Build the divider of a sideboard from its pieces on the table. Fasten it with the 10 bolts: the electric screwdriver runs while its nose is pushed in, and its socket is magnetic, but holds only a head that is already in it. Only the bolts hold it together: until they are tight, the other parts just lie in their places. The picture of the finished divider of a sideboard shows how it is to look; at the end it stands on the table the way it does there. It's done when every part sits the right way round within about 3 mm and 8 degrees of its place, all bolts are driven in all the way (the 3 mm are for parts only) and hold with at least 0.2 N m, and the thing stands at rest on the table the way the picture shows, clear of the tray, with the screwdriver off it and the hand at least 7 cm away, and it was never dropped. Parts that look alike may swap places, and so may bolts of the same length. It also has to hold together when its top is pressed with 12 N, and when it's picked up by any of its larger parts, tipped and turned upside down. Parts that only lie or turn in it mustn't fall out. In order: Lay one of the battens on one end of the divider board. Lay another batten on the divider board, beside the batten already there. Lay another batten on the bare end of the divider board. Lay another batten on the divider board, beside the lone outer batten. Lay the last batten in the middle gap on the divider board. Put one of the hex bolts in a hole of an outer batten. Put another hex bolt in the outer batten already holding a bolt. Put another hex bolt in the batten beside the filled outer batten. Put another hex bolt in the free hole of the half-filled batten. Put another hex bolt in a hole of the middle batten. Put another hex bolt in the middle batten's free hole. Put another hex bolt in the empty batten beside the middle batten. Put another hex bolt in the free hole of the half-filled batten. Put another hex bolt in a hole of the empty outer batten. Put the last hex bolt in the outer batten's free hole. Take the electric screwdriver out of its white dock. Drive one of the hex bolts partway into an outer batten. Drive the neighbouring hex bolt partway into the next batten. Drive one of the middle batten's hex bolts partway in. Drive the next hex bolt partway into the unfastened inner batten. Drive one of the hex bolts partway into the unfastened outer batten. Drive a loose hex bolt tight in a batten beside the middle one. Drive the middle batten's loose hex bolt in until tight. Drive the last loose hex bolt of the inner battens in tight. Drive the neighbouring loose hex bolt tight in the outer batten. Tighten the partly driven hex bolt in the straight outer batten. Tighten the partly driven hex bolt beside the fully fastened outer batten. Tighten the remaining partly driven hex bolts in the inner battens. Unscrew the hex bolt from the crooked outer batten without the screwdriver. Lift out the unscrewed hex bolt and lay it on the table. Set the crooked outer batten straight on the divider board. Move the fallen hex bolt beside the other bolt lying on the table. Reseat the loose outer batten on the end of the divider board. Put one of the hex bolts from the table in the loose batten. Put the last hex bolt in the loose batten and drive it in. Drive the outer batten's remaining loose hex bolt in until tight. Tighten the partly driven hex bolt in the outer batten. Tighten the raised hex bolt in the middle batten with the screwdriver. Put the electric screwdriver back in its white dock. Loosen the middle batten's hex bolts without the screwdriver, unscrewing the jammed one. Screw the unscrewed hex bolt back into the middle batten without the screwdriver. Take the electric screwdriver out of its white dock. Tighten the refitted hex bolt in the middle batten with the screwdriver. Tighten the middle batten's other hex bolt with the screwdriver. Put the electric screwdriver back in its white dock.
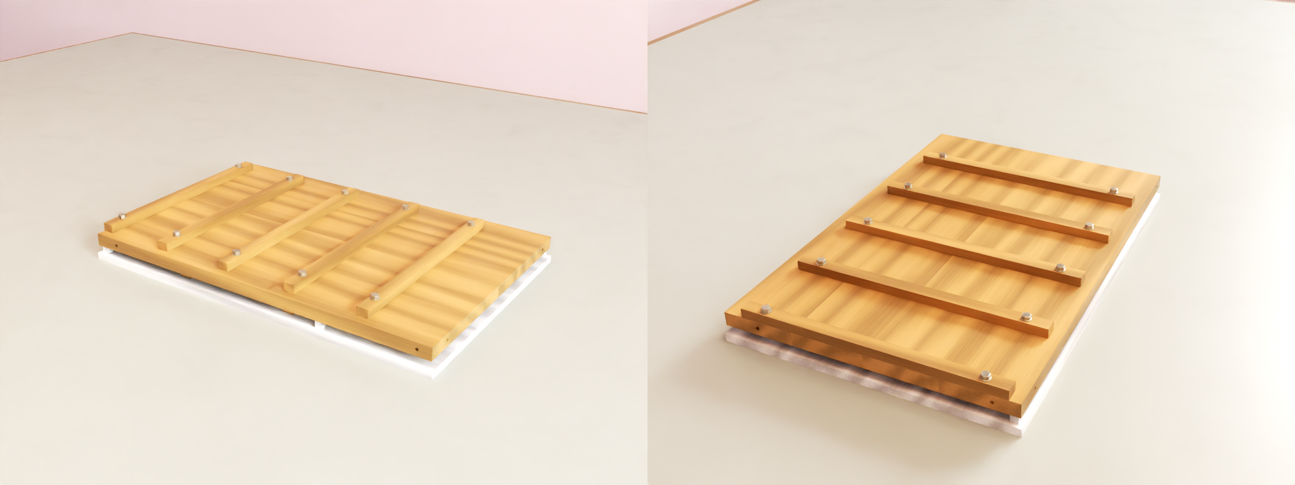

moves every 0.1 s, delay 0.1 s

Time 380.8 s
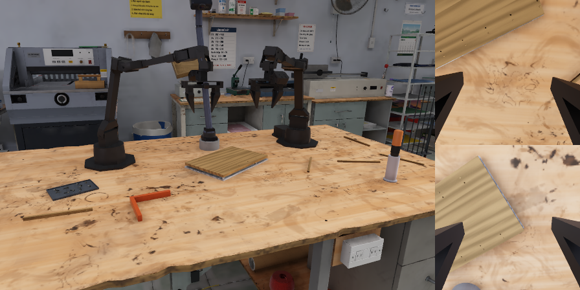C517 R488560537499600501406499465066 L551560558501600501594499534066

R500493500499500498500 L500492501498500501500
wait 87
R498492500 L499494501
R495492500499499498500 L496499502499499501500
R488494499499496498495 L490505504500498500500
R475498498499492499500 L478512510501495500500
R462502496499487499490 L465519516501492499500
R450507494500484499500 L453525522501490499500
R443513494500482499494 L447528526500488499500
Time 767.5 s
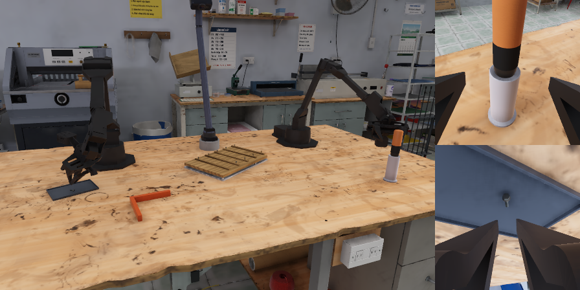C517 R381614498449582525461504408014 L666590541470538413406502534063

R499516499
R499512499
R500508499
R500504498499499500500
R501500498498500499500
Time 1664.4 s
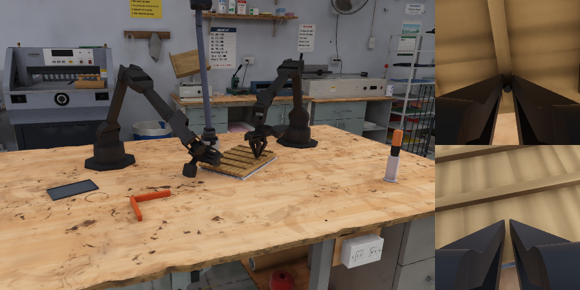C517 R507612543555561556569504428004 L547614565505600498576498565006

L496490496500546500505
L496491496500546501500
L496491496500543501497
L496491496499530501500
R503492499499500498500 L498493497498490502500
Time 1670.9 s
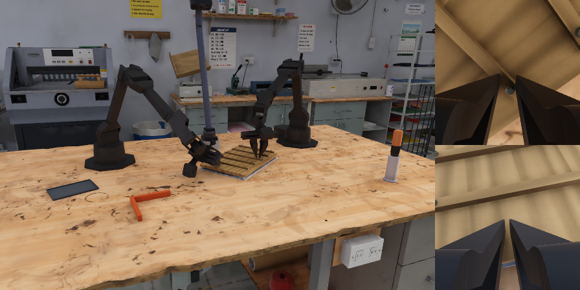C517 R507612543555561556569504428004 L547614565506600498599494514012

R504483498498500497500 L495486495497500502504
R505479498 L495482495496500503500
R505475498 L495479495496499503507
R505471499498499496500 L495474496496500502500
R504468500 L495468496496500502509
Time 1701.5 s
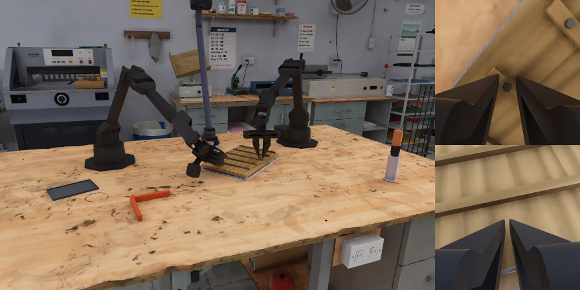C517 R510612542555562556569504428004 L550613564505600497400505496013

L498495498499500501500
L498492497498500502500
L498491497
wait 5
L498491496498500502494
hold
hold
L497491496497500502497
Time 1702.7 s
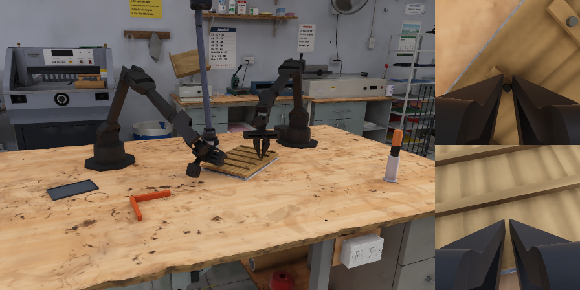C517 R510612542555562556569504428004 L550614564505600498400505496007

hold
hold
hold
L497490497498500502500
hold
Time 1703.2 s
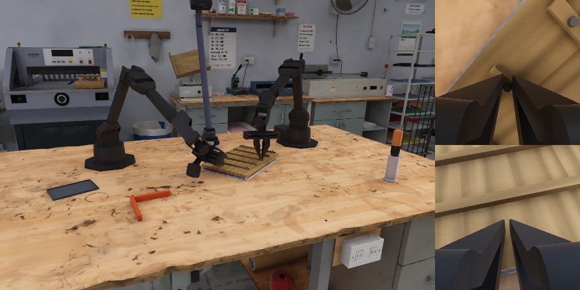C517 R510612542555562556569504428004 L550614564505600498400505495006

hold
hold
hold
hold
L496490497498500502504
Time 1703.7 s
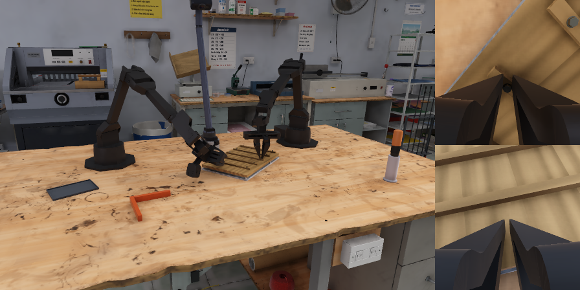C517 R510612542555562556569504428004 L550614564505600498400505495006

L495490497498500502497
L496490497498500502497
hold
L495491497497500502497
hold
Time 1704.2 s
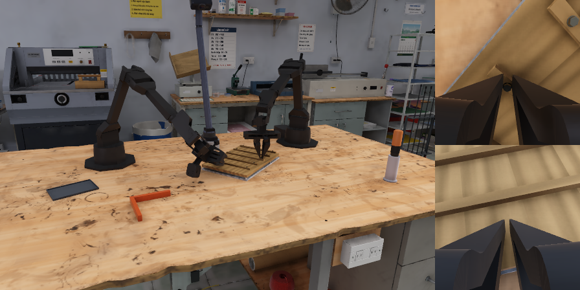C517 R510612542555562556569504428004 L550614564505600498400505495007

L495491497
hold
L495490497498501502500
L495490498498499502500
L495490497497483503503
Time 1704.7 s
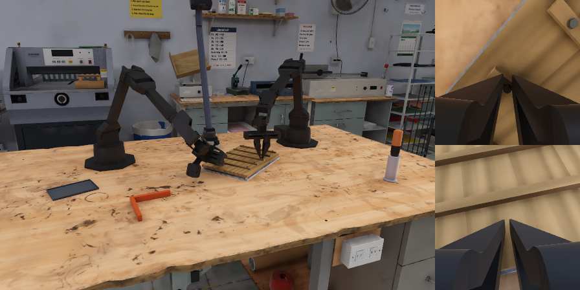C517 R510612542555562556569504428004 L550614564505600498400505495007

L496490497496464503497
L496490497495449504500
L495490497495444504500
L495490497495442504500
L495490497495441504500
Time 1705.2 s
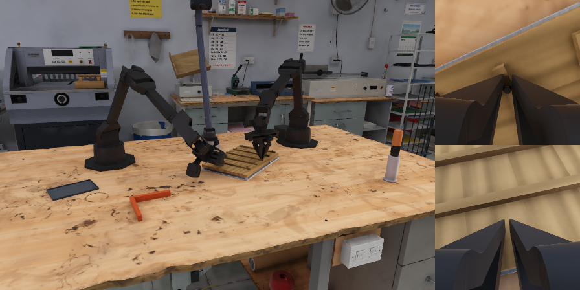C517 R510612542555562556569504428004 L550614564506600498415504448007

L495490497495441504505
L495490497495442504500
L495490497495442504500
L496490496494442504507
L496490496494442503505
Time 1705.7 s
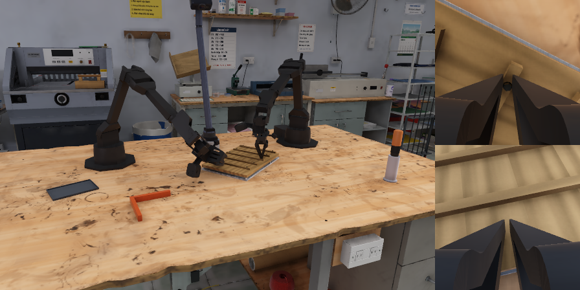C517 R510612542555562556569504428004 L550614564505600498494498400007

L496490496494442503507
L497490496495442503500
L497491496495442504504
L496491496495442504500
L496491496495442504507
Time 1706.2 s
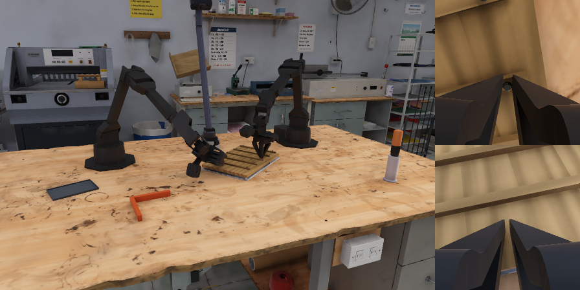C517 R510612542555562556569504428004 L550614564506600498566494425007

L496491496495441504505
L496491496495441504507
L496491496495442504505
L496491496495442504507
L496491497495442503500
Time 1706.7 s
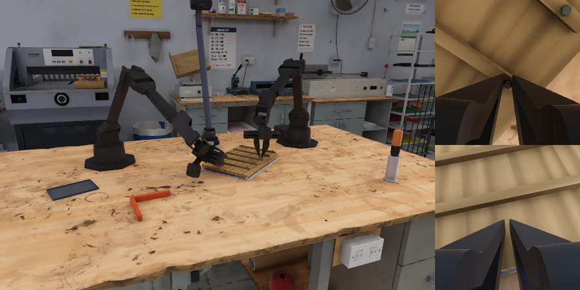C517 R510612542555562556569504428004 L550614564506600498599495512007

L495491497495442504505
L494491497495442504500
L494491497494442504500
L493490497494441504500
L494490496494441504500
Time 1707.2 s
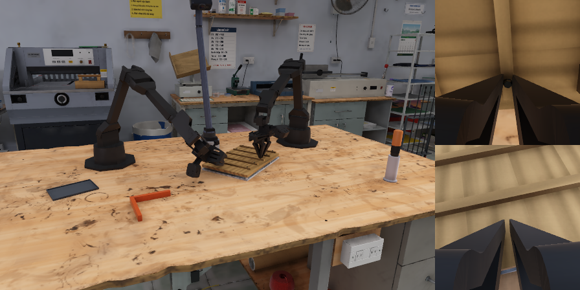C517 R510612542555562556569504428004 L550614564506600498562497578007

L494490496495442504500
L494490497495445504500
L495491497496460503500
L496491497496478503500
hold
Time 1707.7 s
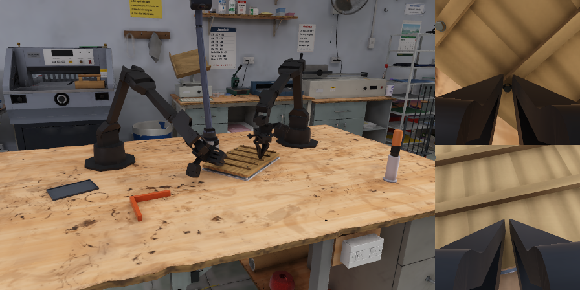C517 R510612542555562556569504428004 L550613564506600498485503599007

L496491497497498502500
L497491497498499502507
L497491496498499502505
L496491496498500502507
L497491496
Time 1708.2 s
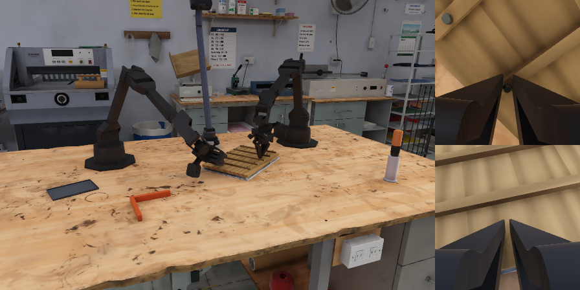C517 R510612542555562556569504428004 L550614564505600498478503598007

L497491496498500501515
L498492496498500501506
hold
hold
hold
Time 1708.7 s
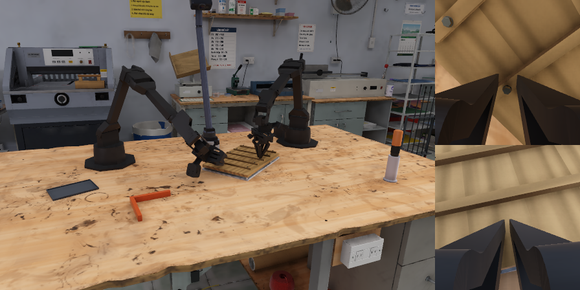C517 R510612542555562556569504428004 L549613564505600498479503598013

hold
L498492496498503501500
L498492496499520501500
L498492496499541500500
L498492496500556500500
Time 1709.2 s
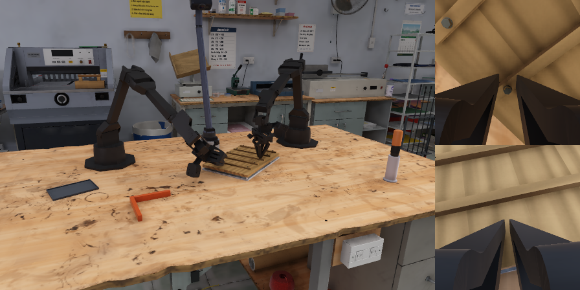C517 R510612542555562556569504428004 L549613564505600498490502600013

L498492496501562500500
L498492496501563499500
L498492496501563499500
L498492496501563499500
L498492496501563499500
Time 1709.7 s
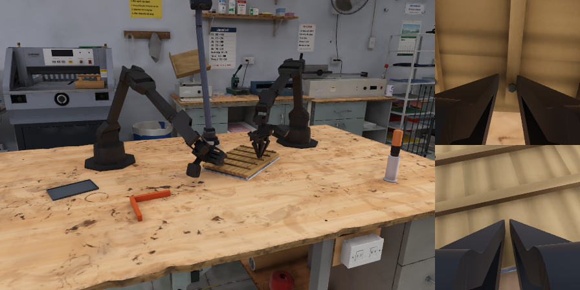C517 R510612542555562556569504428004 L550613564505600498573498569013

L497492496501563500500
L497492496501563500500
L497492496501563500500
L497492496501563500500
L497492496500563500500
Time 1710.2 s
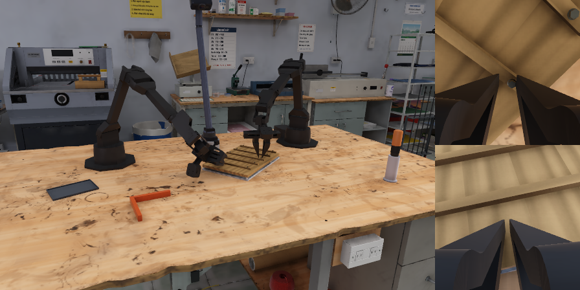C517 R510612542555562556569504428004 L550613564506600498599494491013

L497492496500563500500
L497492496500563500500
L498492497501562499500
L498492498501563499500
L498492498501563499500
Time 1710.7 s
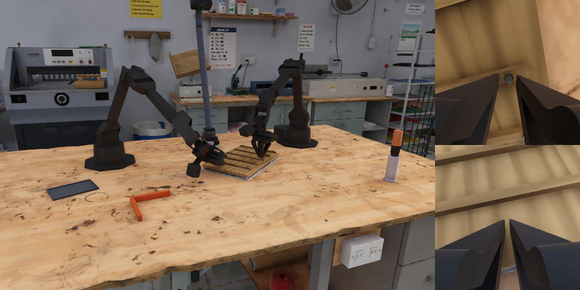C517 R510612542555562556569504428004 L549613564505600497551495414013

L498492498501563499500
L498492498501563499500
L498492498501563499500
L499492498501563499500
L499492497501563499500
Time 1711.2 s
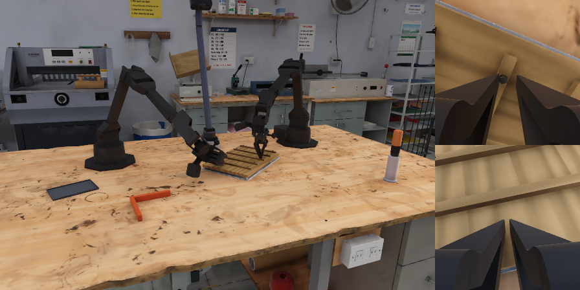C517 R510612542555562556569504428004 L549613564505600497461500408013

L500492496501563499500
L499492496501563499500
L498492496500559500500
L497492497500542501500
hold
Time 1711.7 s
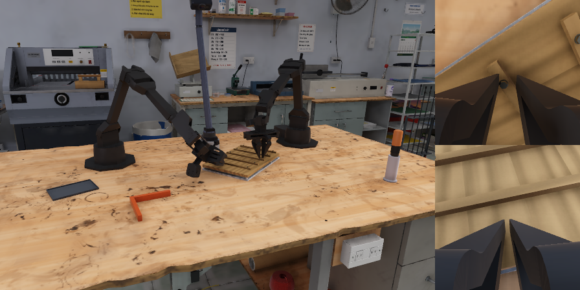C517 R510612542555562556569504428004 L550613564506600498403505477013

L497492497
hold
hold
hold
hold
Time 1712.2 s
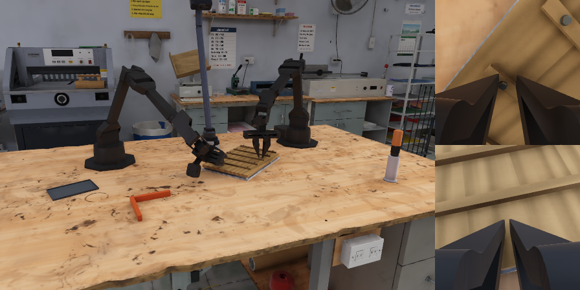C517 R510612542555562556569504428004 L550613564505600498400505495013

hold
hold
hold
hold
hold
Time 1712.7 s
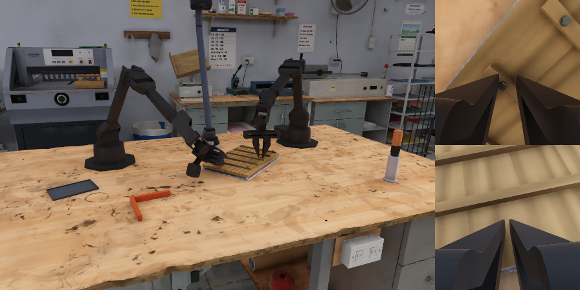C517 R510612542555562556569504428004 L550613564505600498400505495013

hold
hold
hold
hold
hold
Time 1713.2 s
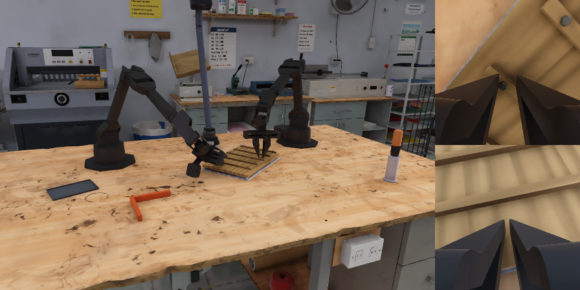C517 R510612542555562556569504428004 L550613564505600498400505495013

hold
hold
hold
hold
hold
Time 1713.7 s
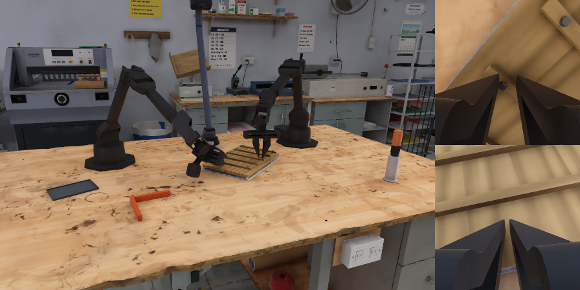C517 R510612542555562556569504428004 L550613564505600498400505495013

hold
hold
hold
hold
hold
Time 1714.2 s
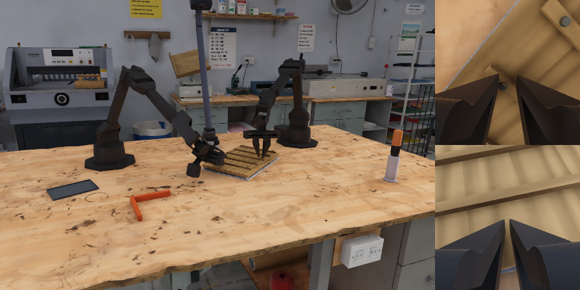C517 R510612542555562556569504428004 L550613564505600498400505495013

hold
hold
hold
hold
hold
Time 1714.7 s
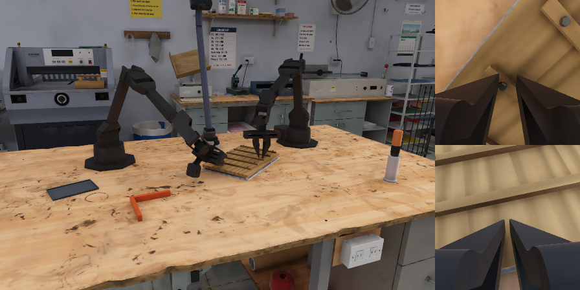C517 R510612542555562556569504428004 L550613564505600498400505495013

hold
hold
hold
hold
hold
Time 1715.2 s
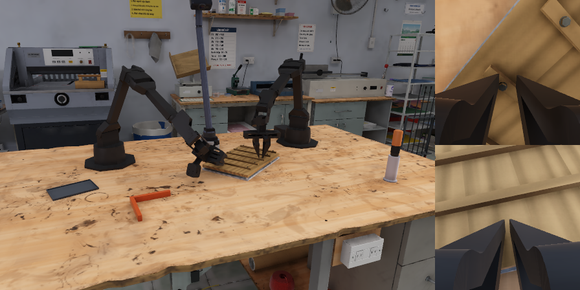C517 R510612542555562556569504428004 L550613564505600498400505495013

hold
hold
hold
hold
hold
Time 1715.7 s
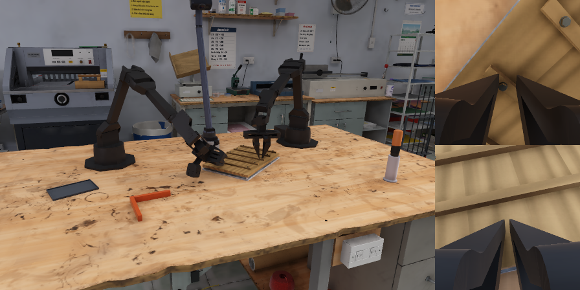C517 R510612542555562556569504428004 L550613564505600498400505495013

hold
hold
hold
hold
hold
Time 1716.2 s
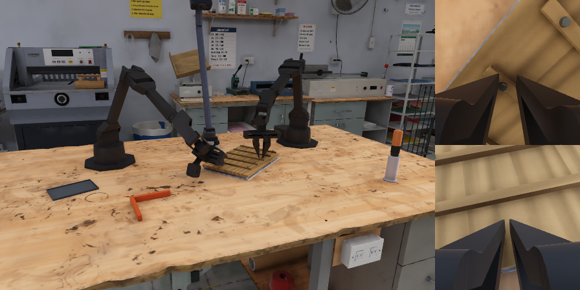C517 R510612542555562556569504428004 L550613564505600498400505495013

hold
hold
hold
hold
hold
